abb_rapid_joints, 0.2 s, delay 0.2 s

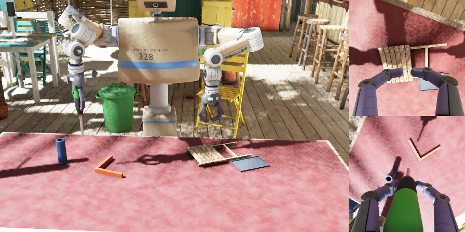R joints 120 22 -134 66 -76 39 97, 474 -338 293, -5 -1 -100, 87 50 -5, 28, tips 0 -22 146, 0 23 146. L joints 99 32 -112 115 -71 -1 94, 343 230 153, 0 1 -100, -23 97 1, 12, tips 0 15 130, 0 -14 130. Torso joints 543. Base. Camera 1939 -34 828, -93 6 -37, 6 100 0
T_ROB_R: MoveAbsJ [120.5,22.1,-133.7,66.4,-75.6,38.8,97.4], vmax, fine, tool0;
T_ROB_R: g_MoveTo 28.1;
T_ROB_R: Set_thumb [0.0,-22.2,145.9];
T_ROB_R: Set_index [0.0,22.6,146.4];
T_ROB_L: MoveAbsJ [99.4,32.2,-112.5,114.8,-71.0,-0.9,94.2], vmax, fine, tool0;
T_ROB_L: g_MoveTo 12.4;
T_ROB_L: Set_thumb [0.0,14.9,129.6];
T_ROB_L: Set_index [0.0,-14.1,130.4];
Set_torso [543.2];
Set_base [0.0,0.0,0.0];

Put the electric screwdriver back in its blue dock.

T_ROB_R: MoveAbsJ [120.6,21.2,-133.6,66.1,-75.9,39.1,97.7], vmax, fine, tool0;
T_ROB_R: g_MoveTo 13.1;
T_ROB_R: Set_thumb [0.0,4.2,134.6];
T_ROB_R: Set_index [0.0,-17.4,124.4];
T_ROB_L: MoveAbsJ [99.3,33.2,-112.7,114.7,-70.6,-1.1,93.1], vmax, fine, tool0;
T_ROB_L: g_MoveTo 12.6;
T_ROB_L: Set_thumb [0.0,15.0,129.6];
T_ROB_L: Set_index [0.0,-14.3,130.5];
Set_base [-9.4,-63.4,-5.9];
